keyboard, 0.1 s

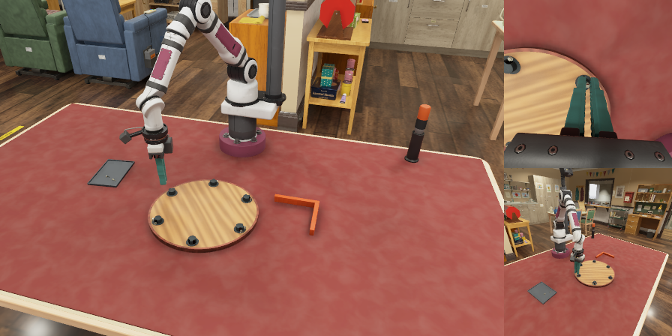R -254 660 963, 2 100 5, -7 -5 100, 6. Camera 724, 1 54 84, 100 -1 0

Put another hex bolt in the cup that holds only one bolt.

> d1 f6 s2 k1 q1 l1 x6
